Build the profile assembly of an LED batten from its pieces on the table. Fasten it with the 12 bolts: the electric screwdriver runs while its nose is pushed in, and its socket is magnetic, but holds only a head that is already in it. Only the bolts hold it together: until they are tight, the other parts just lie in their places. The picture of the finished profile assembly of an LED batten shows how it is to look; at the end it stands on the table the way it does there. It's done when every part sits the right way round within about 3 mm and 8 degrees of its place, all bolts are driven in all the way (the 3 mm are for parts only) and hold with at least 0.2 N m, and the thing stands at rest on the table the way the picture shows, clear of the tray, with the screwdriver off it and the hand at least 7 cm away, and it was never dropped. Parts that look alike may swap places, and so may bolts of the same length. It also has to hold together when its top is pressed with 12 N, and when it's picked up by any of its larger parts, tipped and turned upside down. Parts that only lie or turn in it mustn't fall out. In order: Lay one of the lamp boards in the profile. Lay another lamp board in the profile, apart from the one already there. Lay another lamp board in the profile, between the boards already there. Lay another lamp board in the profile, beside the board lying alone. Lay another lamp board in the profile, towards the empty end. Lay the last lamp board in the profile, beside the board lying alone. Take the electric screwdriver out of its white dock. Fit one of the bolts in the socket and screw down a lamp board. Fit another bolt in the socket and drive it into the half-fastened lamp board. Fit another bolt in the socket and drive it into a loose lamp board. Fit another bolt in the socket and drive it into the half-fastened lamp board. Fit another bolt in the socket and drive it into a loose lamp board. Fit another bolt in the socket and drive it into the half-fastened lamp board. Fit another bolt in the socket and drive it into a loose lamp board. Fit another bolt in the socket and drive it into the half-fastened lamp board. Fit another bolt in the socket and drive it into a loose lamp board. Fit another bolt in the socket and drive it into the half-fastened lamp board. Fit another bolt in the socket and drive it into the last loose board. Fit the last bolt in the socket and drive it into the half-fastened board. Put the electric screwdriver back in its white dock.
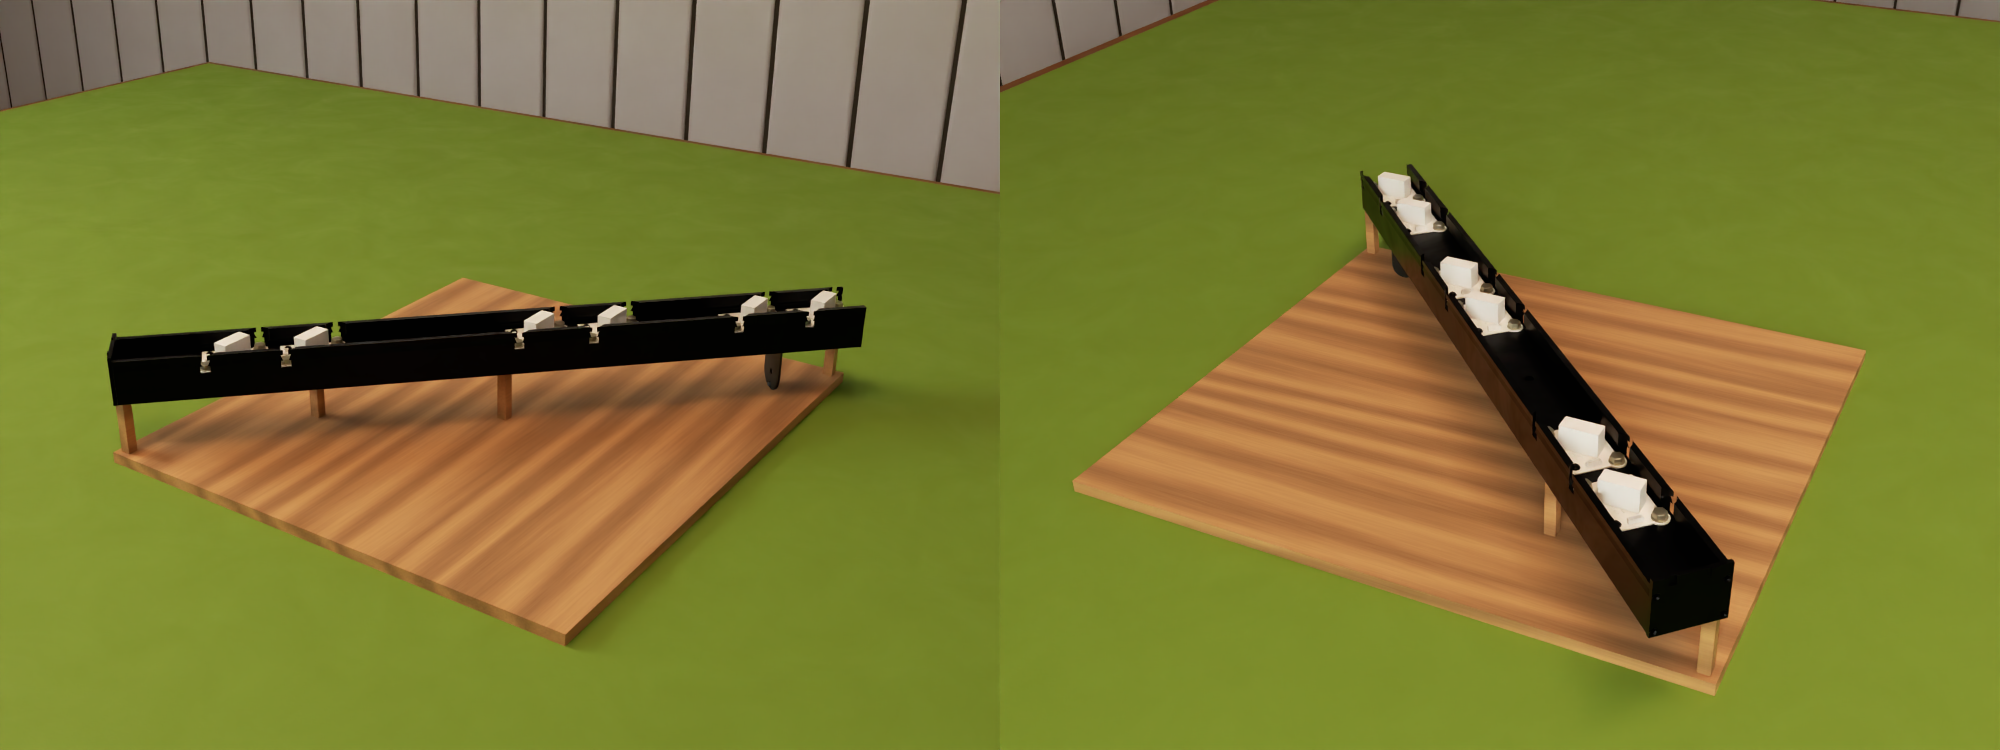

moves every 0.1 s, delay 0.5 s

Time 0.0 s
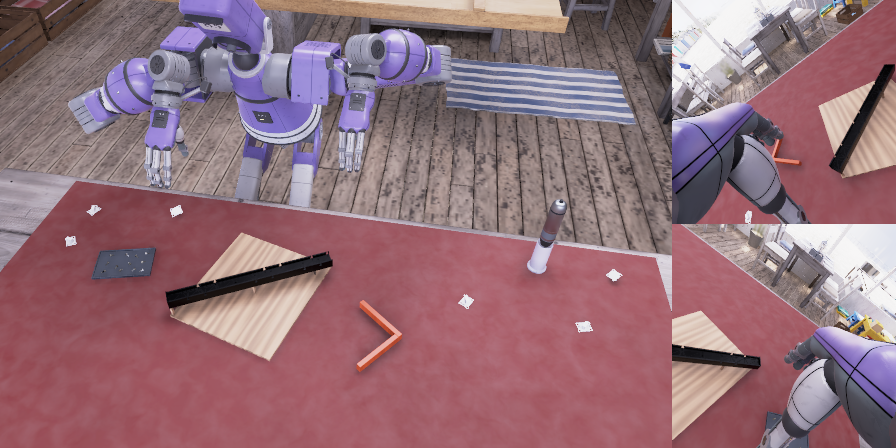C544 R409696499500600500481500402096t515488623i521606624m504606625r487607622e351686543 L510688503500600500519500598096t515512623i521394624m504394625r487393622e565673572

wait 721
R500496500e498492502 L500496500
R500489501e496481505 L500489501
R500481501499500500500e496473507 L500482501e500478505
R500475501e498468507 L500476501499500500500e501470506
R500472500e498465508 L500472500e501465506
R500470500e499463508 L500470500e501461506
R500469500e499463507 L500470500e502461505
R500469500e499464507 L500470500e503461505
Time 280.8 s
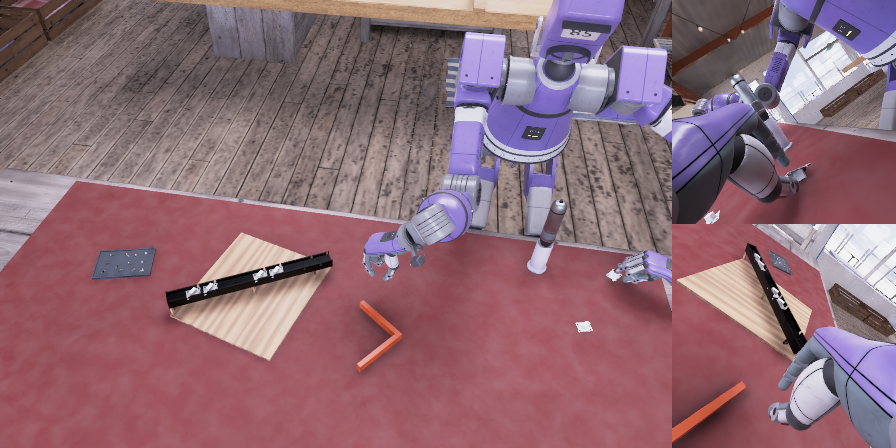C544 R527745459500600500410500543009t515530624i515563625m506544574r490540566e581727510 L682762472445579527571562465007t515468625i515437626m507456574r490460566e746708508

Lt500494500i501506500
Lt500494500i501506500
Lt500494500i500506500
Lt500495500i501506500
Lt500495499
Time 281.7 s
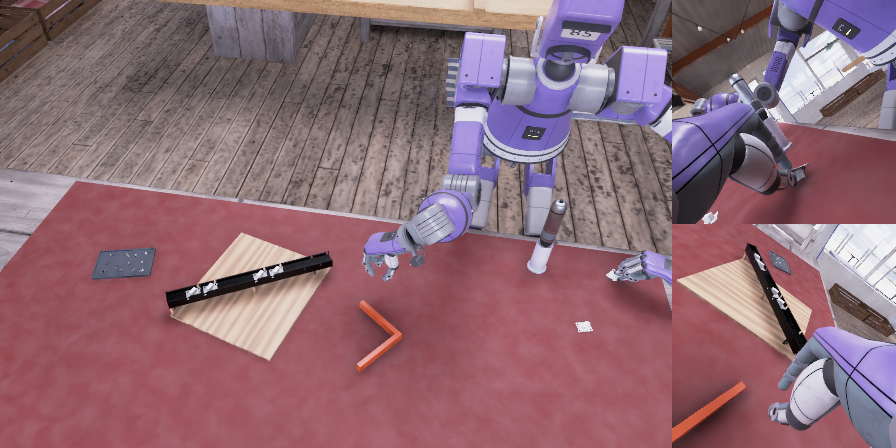C544 R527745459500600500410500543009t515530624i515563625m506544574r490540566e581727510 L681762473445579527571561465000t515460625i516445626m507456574r490460566e746708508

L497495502494500488500i500502499m500500497e509483503
L497494502493500485500m500500497r500499497
L497493502492499483500m500500497
L497493502492500483500
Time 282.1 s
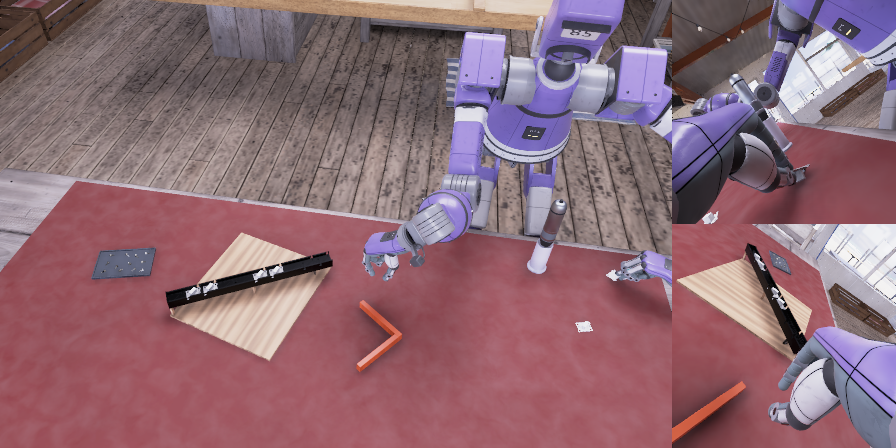C544 R527745459500600500410500543009t515530624i515563625m506544574r490540566e581727510 L681762473445579527571562465000t515460625i517449625m507456572r490460564e746708508

L496493501492500483500i500501499
L496493501491500483500i500501499
L496494502491500483500i500501499
L496494502492500483500i500501499
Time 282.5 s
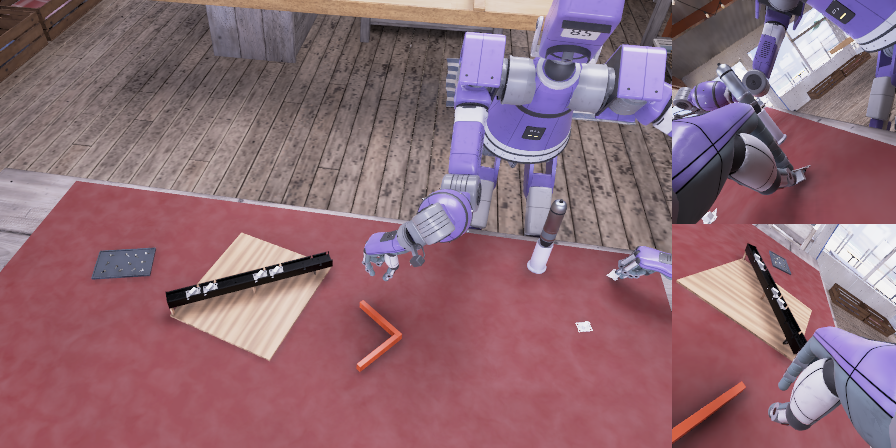C544 R527745459500600500410500543009t515530624i515563625m506544574r490540566e581727510 L680760473459589520580546461000t515460625i517449625m507456569r490459561e749702510

L496496502492500483500i500501499
L495497502492500483500i500501499
L495500502492500483500i500501499e492495488
L496503502492500483500i500501499
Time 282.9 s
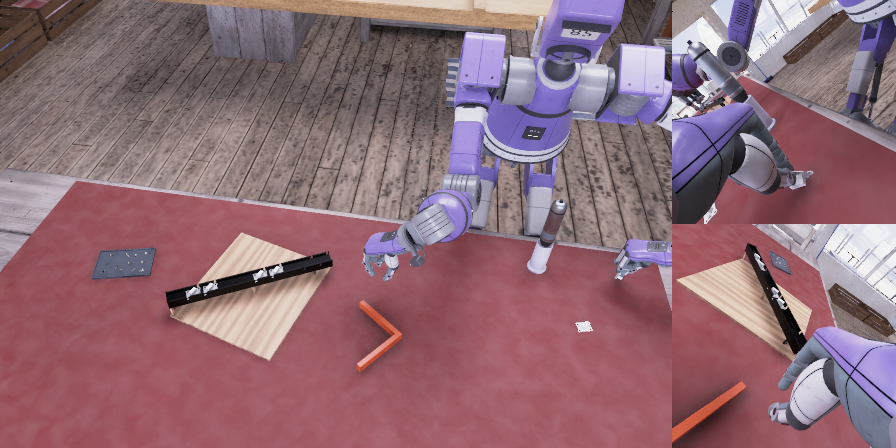C544 R527745459500600500410500543009t515530624i515563625m506544574r490540566e581727511 L680758473484598508588518457000t515460624i517450625m507456567r490459559e751696510

L495505502491500483500i500501499
L495506502491500483500t502493498
L495507502492500482500
L496507502492500483500
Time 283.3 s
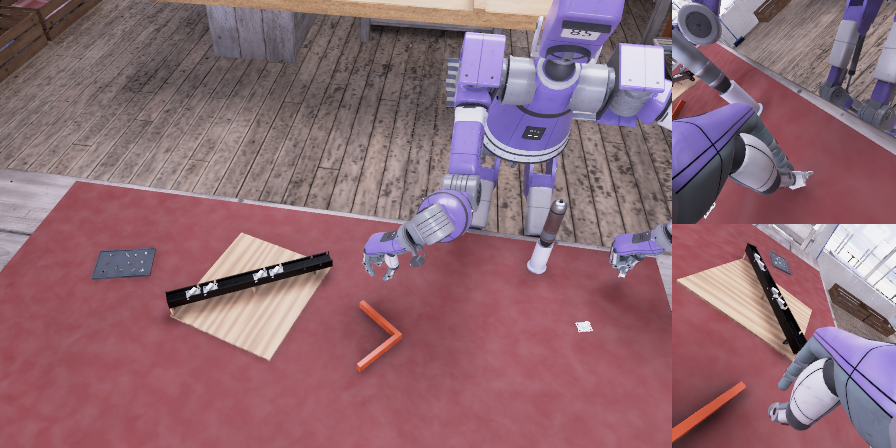C544 R527745459499600500410500543009t515530624i515563625m506544574r490540566e581727511 L679756474510599495589489456000t515460624i517450625m507456567r490459559e750694508

L497506502493500486500
L497504502495500490500
L498502501498500495500t501497499i500501500
L499501501499500498500t500501500i500499500
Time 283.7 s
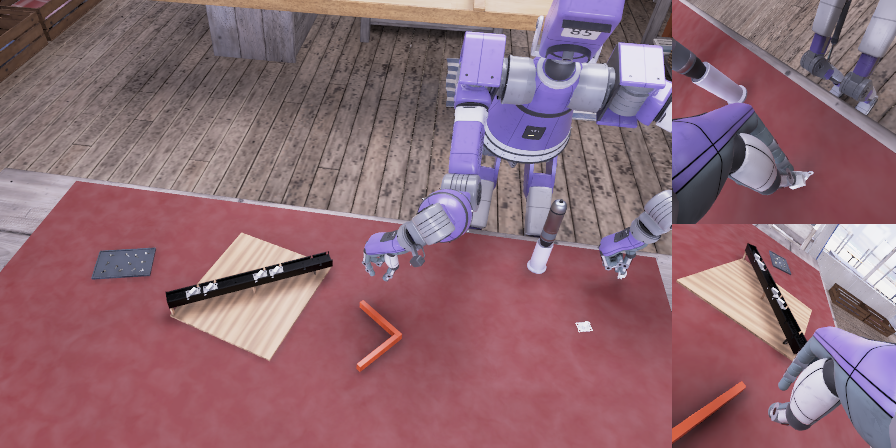C544 R527745459499600500410500543009t515530624i515563625m506544574r490540566e581727511 L678758474536592482583460460000t515460624i517450625m507456567r490459559e745694501

L500500500
Lt500502500i500498501
Lt500502500i499496501
Lt501504500i499493502
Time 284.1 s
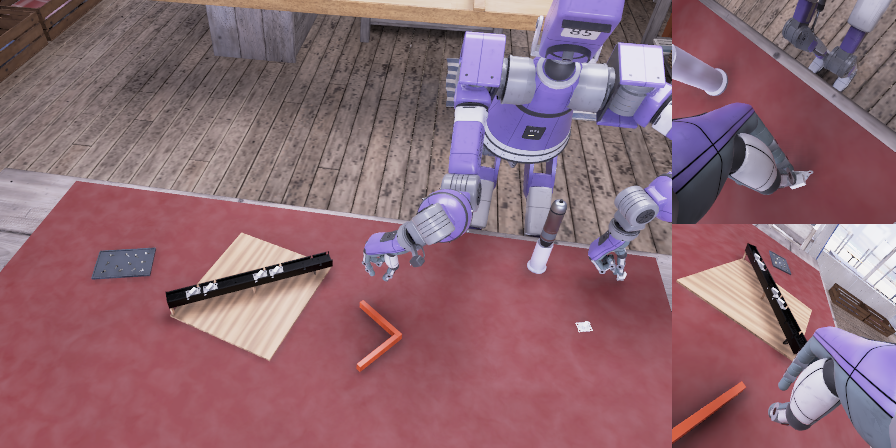C544 R527745459500600500410500543009t515530624i515563625m506544574r490540566e581727511 L677760474554580474572440465000t515460624i517450625m507456567r490459559e737696495

Lt501508500i498486501m500500504r500501503
Lt500506500i499490500m500500506r500501505
Lt500502500i500495499m500500506r500501505
Lt500498499i500500499m500500502
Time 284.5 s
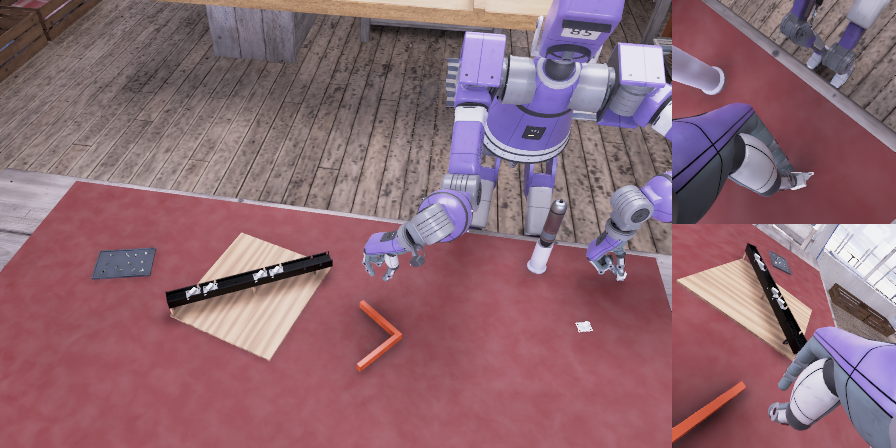C544 R527745459500600500410500543009t515530624i515563625m506544574r490540566e581727511 L677760474555579473571438466000t515463625i517450625m507456567r490459559e736697494

Lm500500502r500500502
Lt500498500
L494499503
L486498506501500501500t500502500i500497500
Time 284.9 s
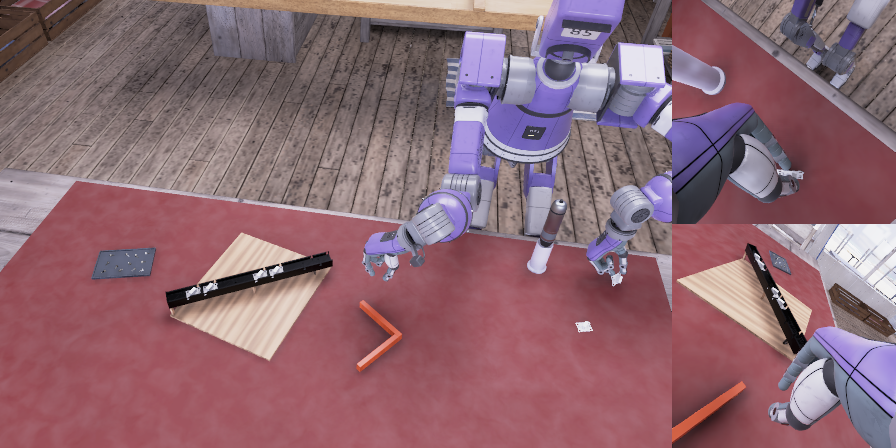C544 R527745459500600500410500543009t515530624i515563625m506544574r490540566e581727511 L677760474555579473571438466006t515469625i516440626m507456570r490460562e736697494

L487496505503501506500t500503500
L495495500506501511500
L502494497508500515500
L505495494508500517500
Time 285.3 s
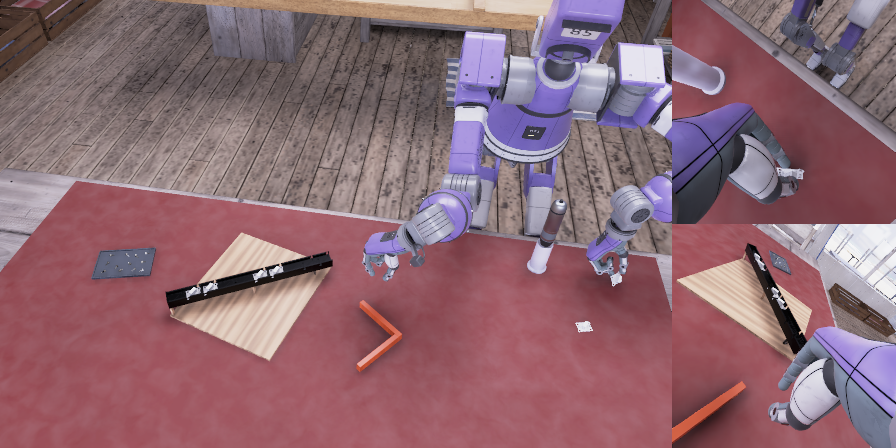C544 R527745459500600500410500543009t515530624i515563625m506544574r490540566e581727511 L677760474555579473571438466004t515467624i516440625m507456574r490460566e736697494

L507496493508500517500
L508497493508500517500e517494516
L508496493508500517500
L508496493508500516500
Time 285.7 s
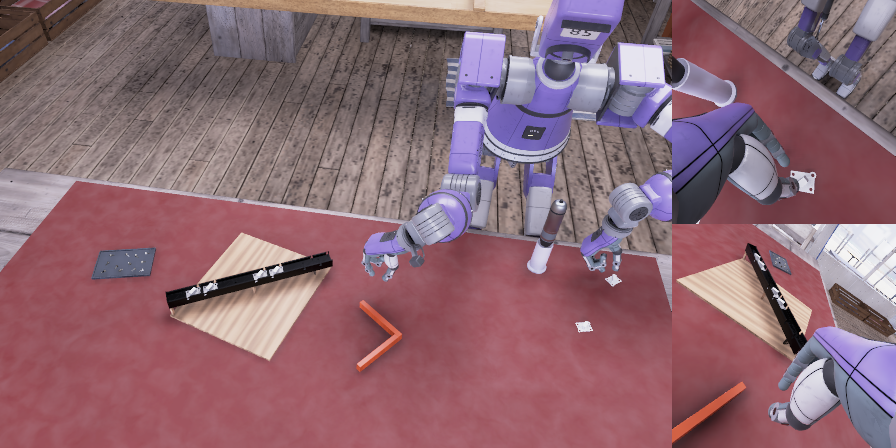C544 R527745459500600500410500543009t515530624i515563625m506544574r490540566e581727511 L672759476548584476576446462008t515469624i516437625m507456574r490460566e736697494

L507497494507500515500
L507498495506500513500
L504498497504500508500
hold
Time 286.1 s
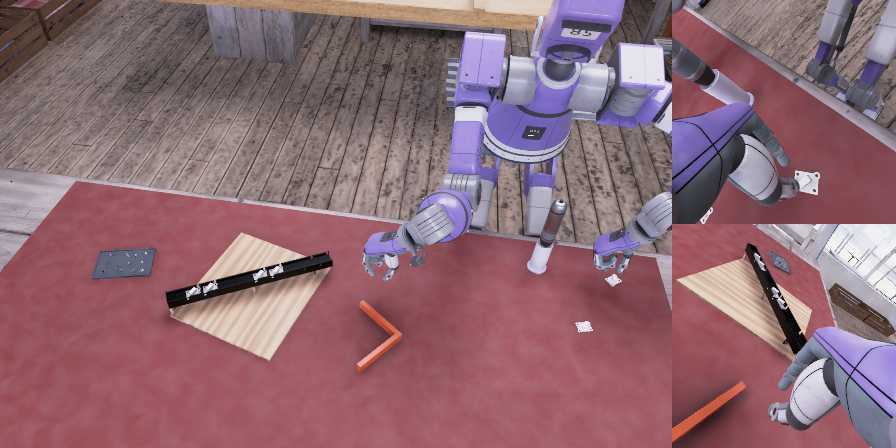C544 R527745459500600500410500543009t515530624i515563625m506544574r490540566e581727511 L674757474525596488586472457008t515470624i516437625m507456574r490460566e745695502

hold
hold
hold
hold
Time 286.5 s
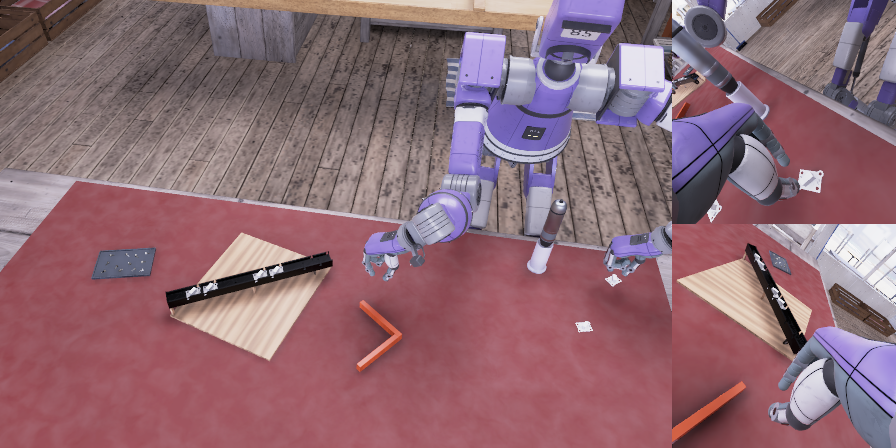C544 R527745459500600500410500543009t515530624i515563625m506544574r490540566e581727510 L676756472502600498590497455008t515470624i516437625m507456574r490460566e749695506

hold
hold
hold
hold
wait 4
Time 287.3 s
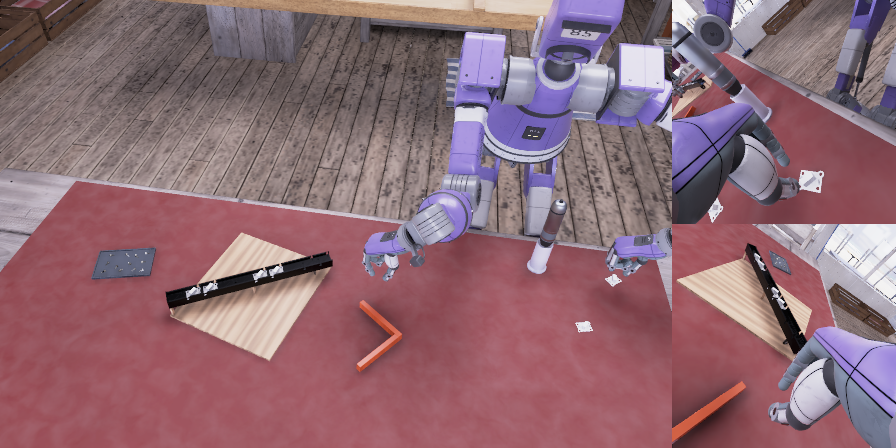C544 R527745459500600500410500543009t515530624i515563625m506544574r490540566e581727510 L677756471500600500590500456008t515470624i516437625m507456574r490460566e749695507

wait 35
L501503501500498500500
L501506502500496500500
L502510504500493500500
L502514505500491500500
L502514503500493500500
L501513502
L500510500
L500506500
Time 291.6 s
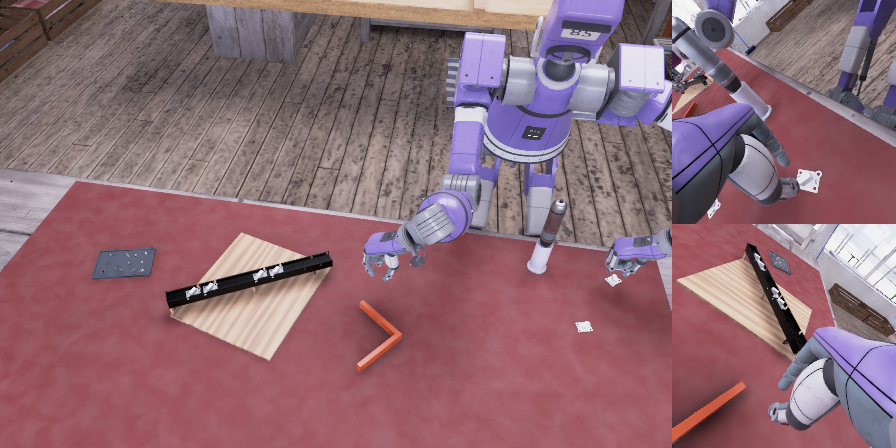C544 R527745459500600500410500543009t515530624i515563625m506544574r490540566e581727510 L677757472500600500591500459008t515470624i516437625m507456574r490460566e750695508

L500503500
hold
hold
Lt500497500i500501500
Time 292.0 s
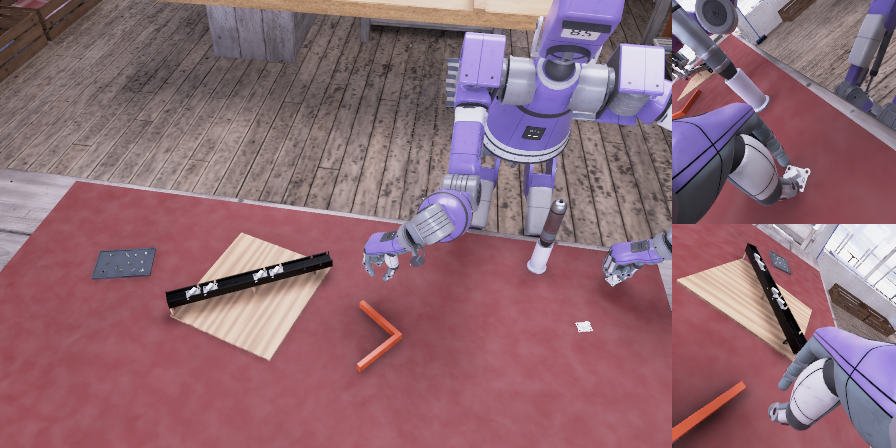C544 R527745459500600500410500543009t515530624i515563625m506544574r490540566e581727510 L678763473500600500594500467008t515470624i516437625m507456574r490460566e751696510

Lt500494500i500504500
Li500504500
Lt500495500i500505500
Lt500495500i501505500
Lt500495500i501505500
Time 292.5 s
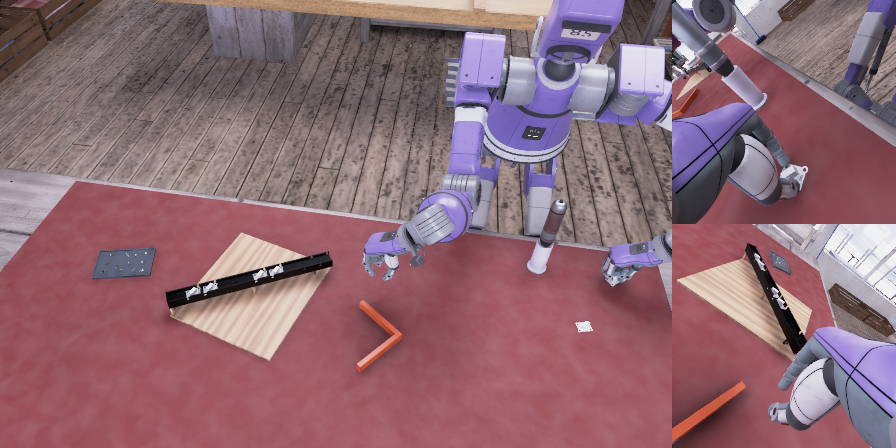C544 R527745459500600500410500543009t515530624i515563625m506544574r490540566e581727510 L678765473500600500594500467008t515470624i516437625m507456574r490460566e751697510

Lt500499499i500502499
Lt500495498i500505498m500500499r500500499
Lt500493497i501507497m500500497r500500497
hold
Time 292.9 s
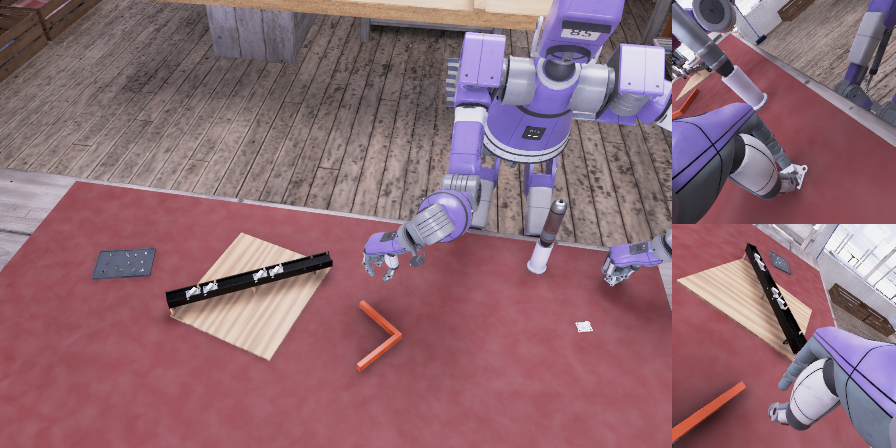C544 R527745459500600500410500543009t515530624i515563625m506544574r490540566e581727510 L678765473500600500594500467000t515464625i516442626m507456574r490460566e751697510

Lt501493498m500500497r500500497
Lm500500497r500500497
Lm500500497
Lm500500497r500500497
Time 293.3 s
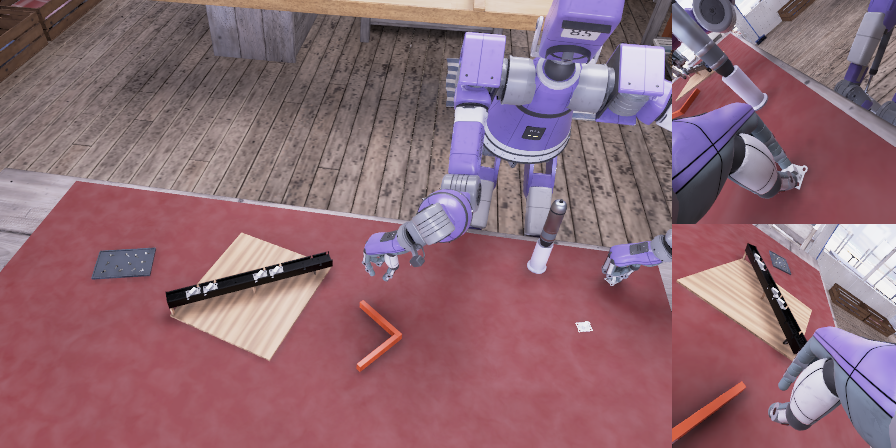C544 R527745459500600500410500543009t515530624i515563625m506544574r490540566e581727510 L678764473500600500594500467000t515462624i516443625m507456574r490460565e751697510

Lm500500497
Lm500500497r500499498
Lm500500497
Lr500499499
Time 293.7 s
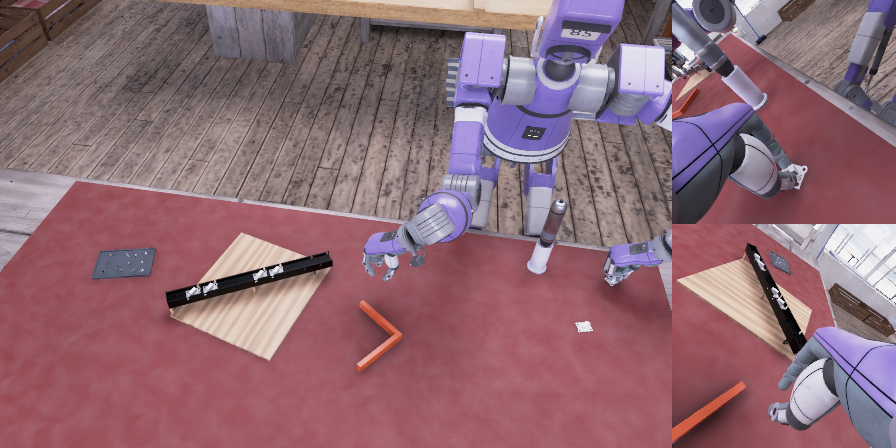C544 R527745459500600500410500543009t515530624i515563625m506544574r490540566e581727510 L678765473500600500594500467000t515462624i516443625m507456570r490460561e751697510

Lr500499499
Lr500499499
hold
hold
hold
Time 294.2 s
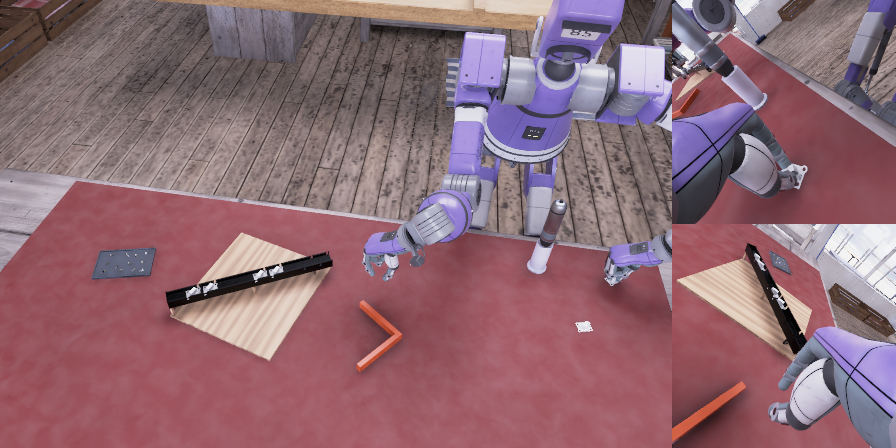C544 R527745459500600500410500543009t515530624i515563625m506544574r490540566e581727510 L678765473500600500594500467000t515462624i516443625m507456565r490459558e751697510

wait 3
L500498500
L500496501
L500492501
L500488500
L501481499500499500500
L501473499500498500500t502493498
L502466499
L503464499501498500500e504486503
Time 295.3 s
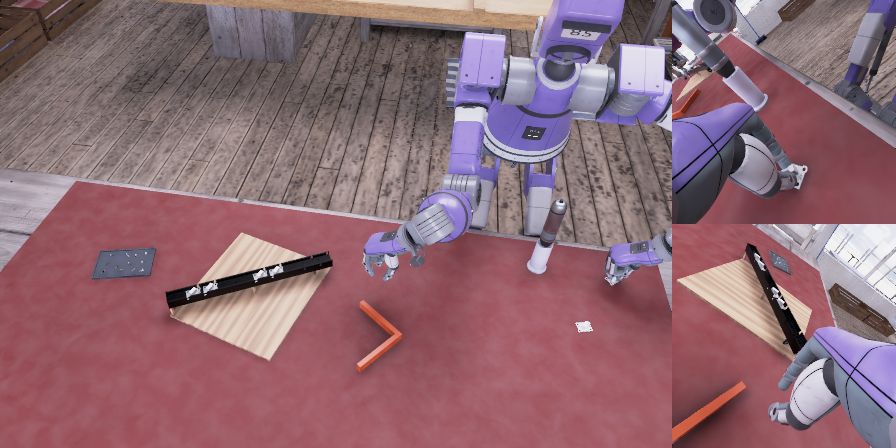C544 R527745459500600500410500543009t515530624i515563625m506544574r490540566e581727510 L678764473500600500594500467000t515462624i516443625m507456564r490458557e751696510

L506461498t501493498
L510458496500498500500
L513454493500497500500
L516453491501497500500
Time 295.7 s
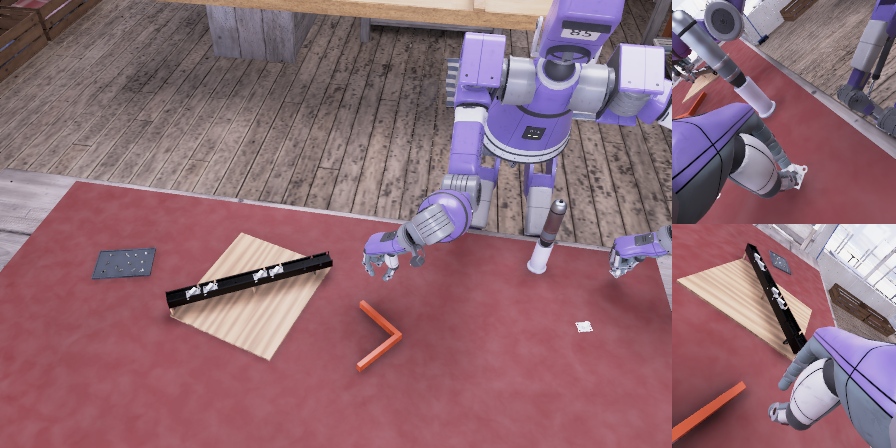C544 R527745459500600500410500543009t515530624i515563625m506544574r490540566e581727510 L678755473500600500595500468000t515462624i516443625m507456564r490458557e752694511

L517452490501498500500
L516454489500498500500
L517452489500497499500
L517452490500497499500e497487494
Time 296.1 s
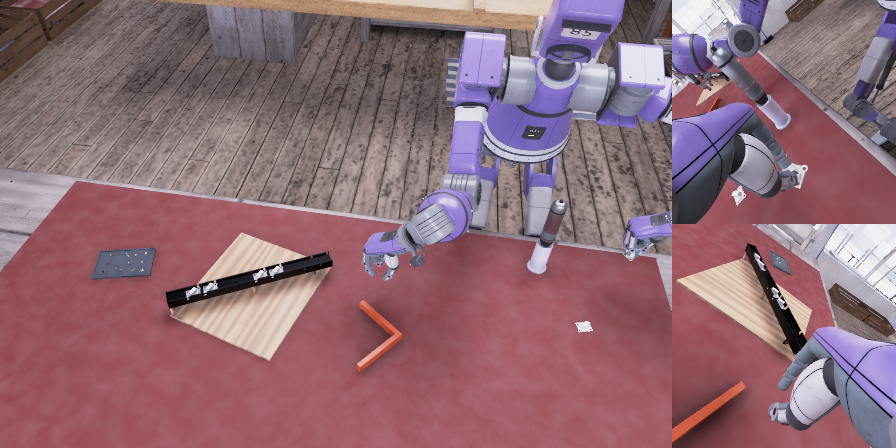C544 R527745459500600500410500543009t515530624i515563625m506544574r490540566e581727511 L681737472500600500596500471000t516462624i516443625m507456564r490458557e755688513

L516455490500498500500
L515458490501498500500
L512466492500498500500
L507476495500498499500
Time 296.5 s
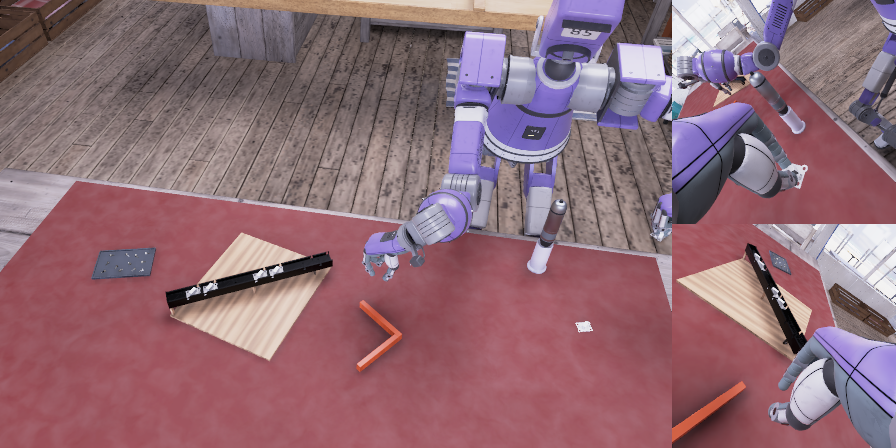C544 R527745459500600500410500543009t515530624i515563625m506544574r490540566e581727511 L688716468500600500597500475000t516462624i516443625m507456564r490458557e755683514

L504488498
hold
Lt500493498
hold
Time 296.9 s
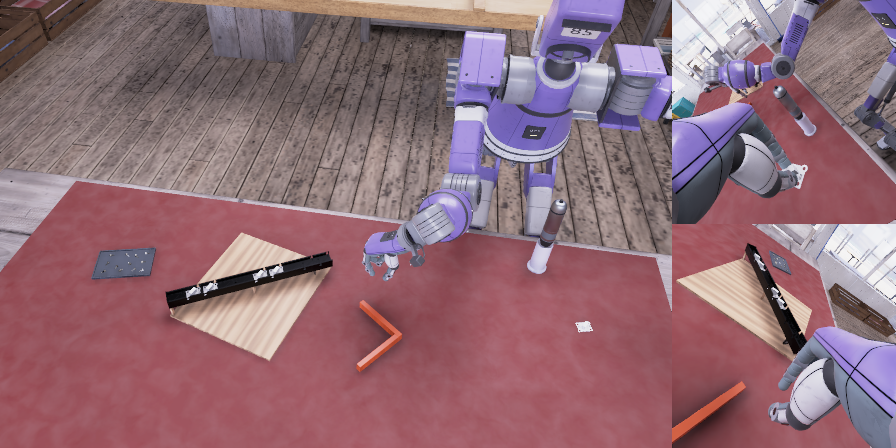C544 R527745459500600500410500543009t515530624i515563625m506544574r490540566e581727511 L695696464500600500598500479000t516462624i516443625m507456564r490458557e753678511

hold
Lt501493498
hold
B500498500
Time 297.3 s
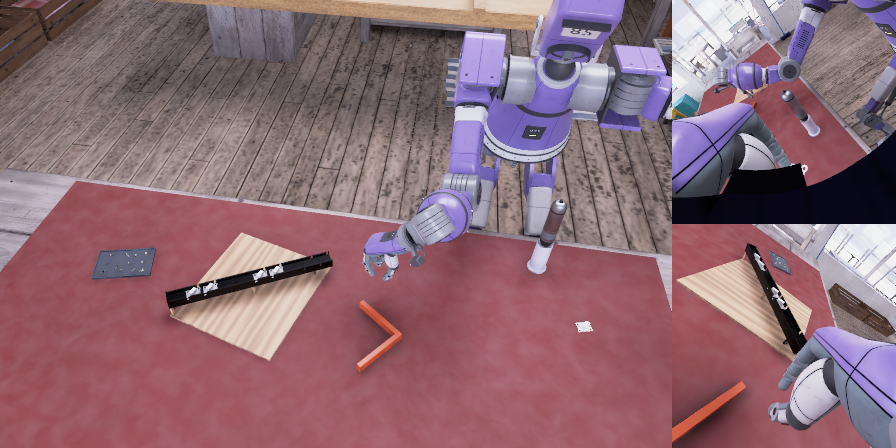C544 R527745459500600500410500543009t515530624i515563625m506544574r490540566e581727511 L697689462500600500598500481000t516462624i516443625m507456564r490458557e752677509

B499496500
B499493500
B499491500
B498488500
B498486500
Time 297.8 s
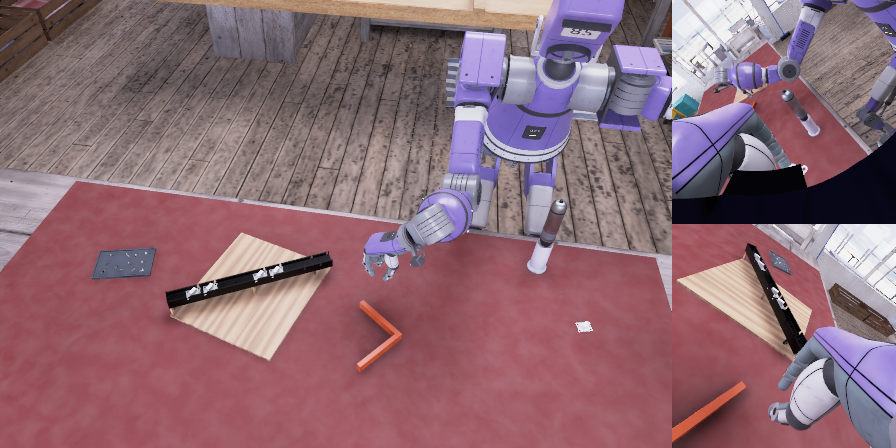C544 R527745459500600500410500543009t515530624i515563625m506544574r490540566e581727511 L697690462501600500598500480000t516462624i516443625m507456564r490458557e752677509

L499499501 B498484500
B497482500
B497480500
B497478500
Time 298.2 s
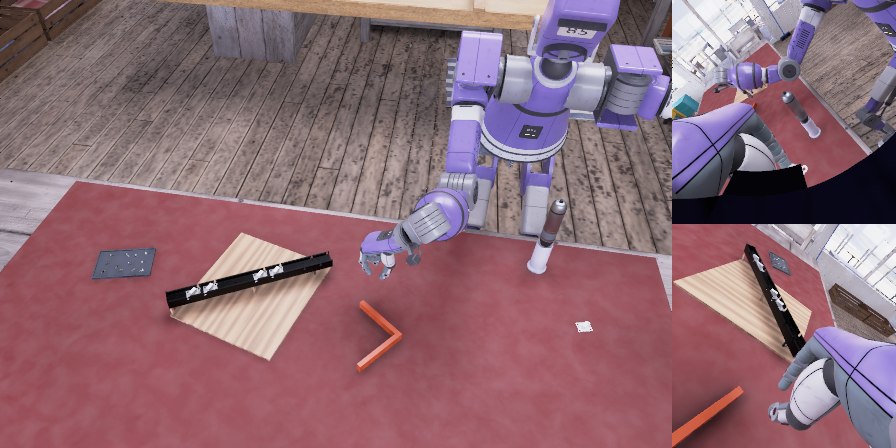C544 R524745460499600500410500543009t515530624i515563625m506544574r490540566e578727512 L695690463500600500598500480000t516462624i516443625m507456564r490458557e749677509

B496475500
B496473500
B496472500
B496471500
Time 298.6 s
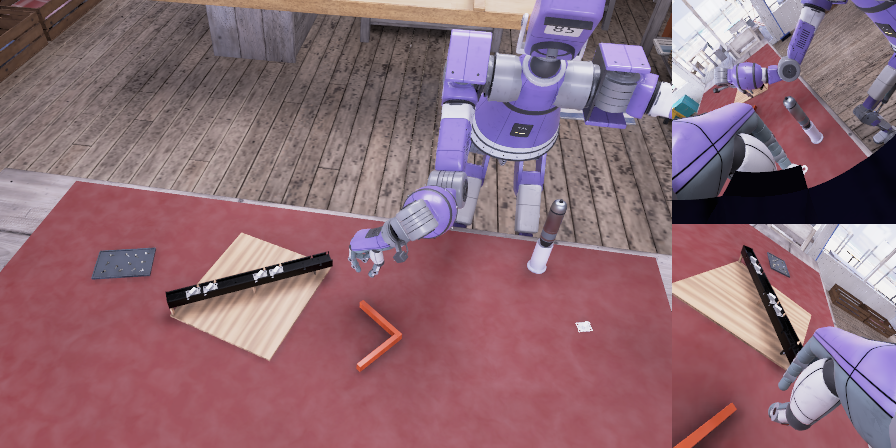C544 R518745463499600500410500543009t515530624i515563625m506544574r490540566e572727514 L688690466500600500598500481000t516462624i516443625m507456564r490458557e742677512

B495469500
B495468500
B495466500
B495465500
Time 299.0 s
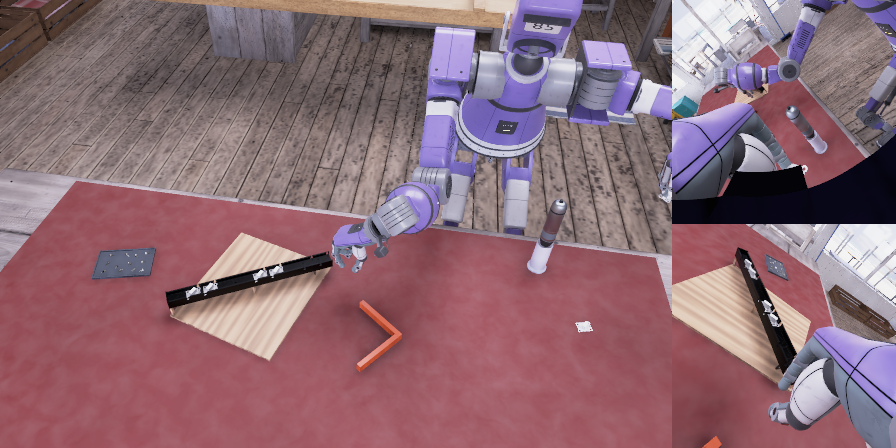C544 R508745466499600500410500543009t515530624i515563625m506544574r490540566e561727518 L678690469500600500598500480000t516462624i516443625m507456564r490458557e732677516

B495463500
B494463500
B494463500
B494462500
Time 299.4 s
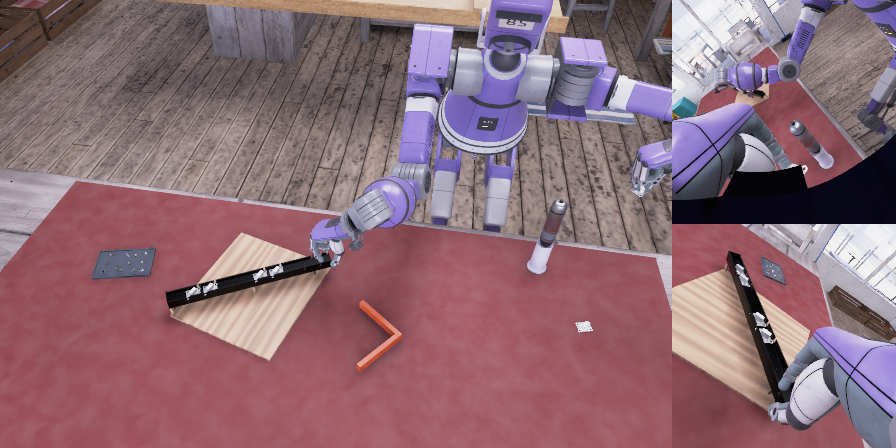C544 R495745471500600500410500543009t515530624i515563625m506544574r490540566e548727523 L665689474500600500598500480000t516462624i516443625m507456564r490458557e719677520

B495460500
B495461500
B494461500
B494461501
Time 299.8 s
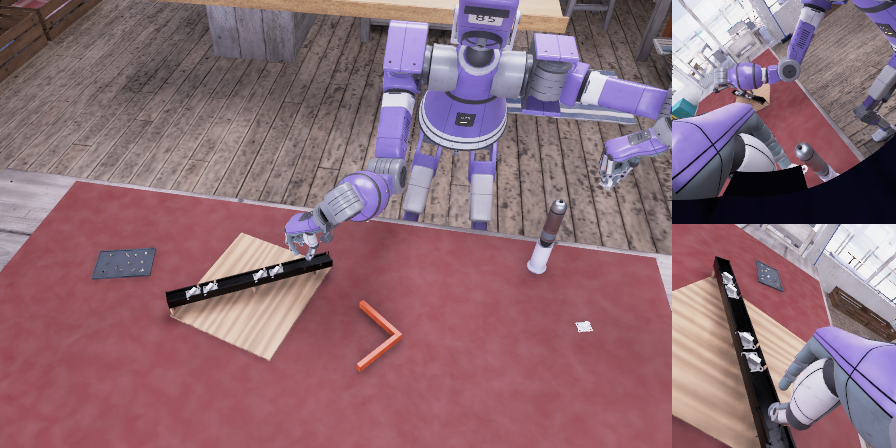C544 R479745477500600500410500543009t515530624i515563625m506544574r490540566e533727528 L649689480501600500598500480000t516462624i516443625m507456564r490458557e704677526

B494460501
B494460500
B494461499
B494463500
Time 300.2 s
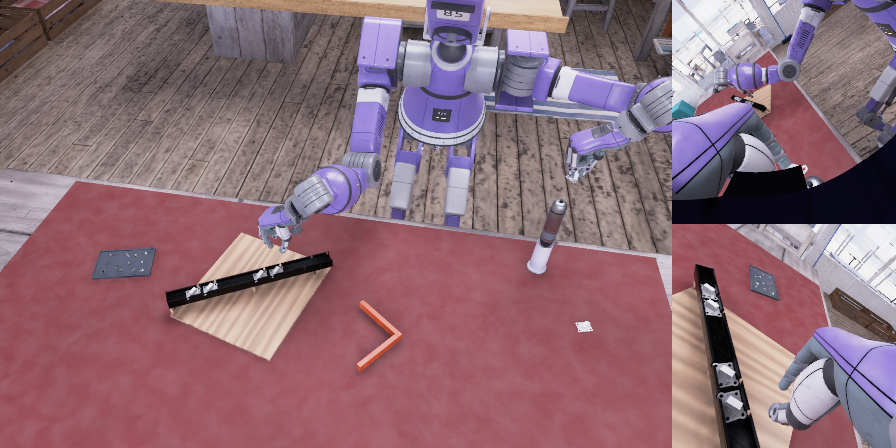C544 R463745483500600500410500543009t515530624i515563625m506544574r490540566e517727534 L633689486501600500598500480000t516462624i516443625m507456564r490458557e687677532

B494463500
B495463500
B495464500
B495465500
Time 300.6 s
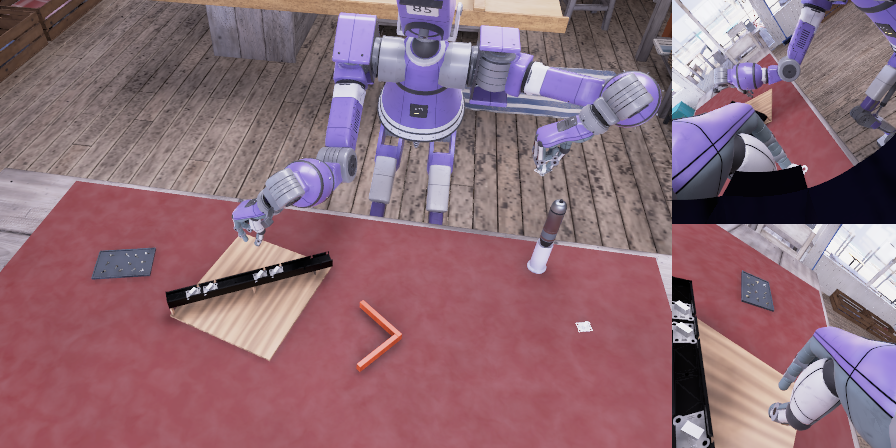C544 R446745489500600500410500543009t515530624i515563625m506544574r490540566e500727540 L616689492500600500598500481000t516462624i516443625m507456564r490458557e671677538

B495467500
B495469500
B496470500
B496472500
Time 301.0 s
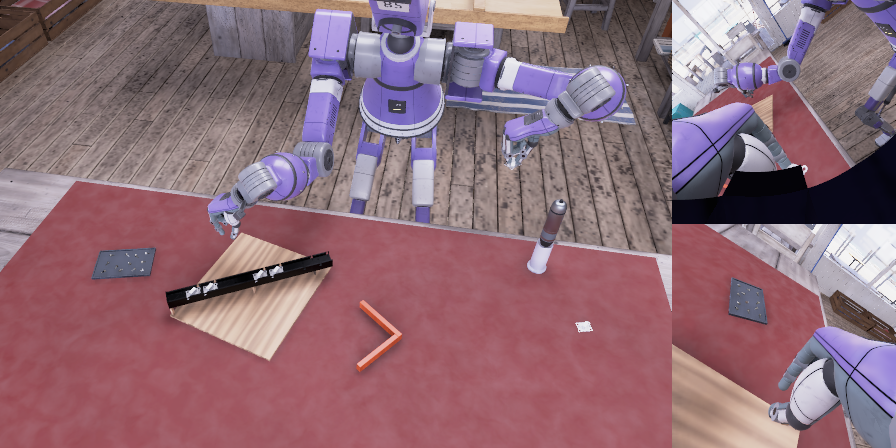C544 R431745495500600500410500543009t515530624i515563625m506544574r490540566e485727546 L601689498500600500598500481000t516462624i516443625m507456564r490458557e655677544

B496474500
B496475500
B497477501
Lt502493498 B497479500
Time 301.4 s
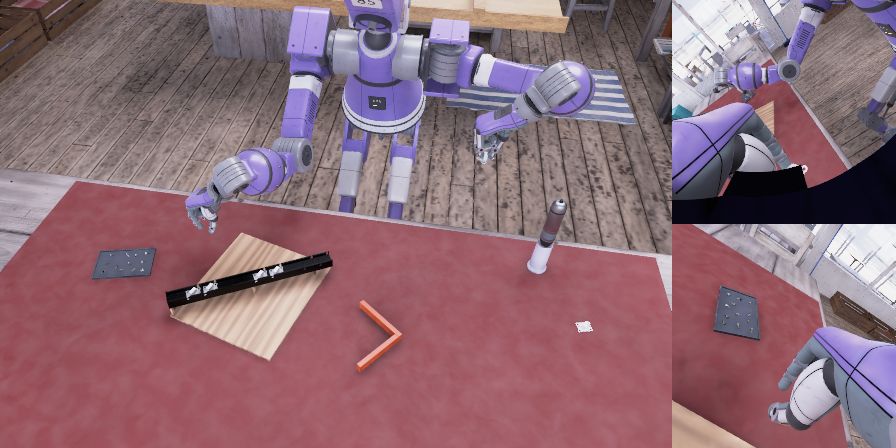C544 R417745500500600500410500543009t515530624i515563625m506544574r490540566e470727551 L587689503501600500598500481000t516462624i516443625m507456564r490458557e641677549

B497481500
B498484500
Lt501493498 B498487500
B498489500
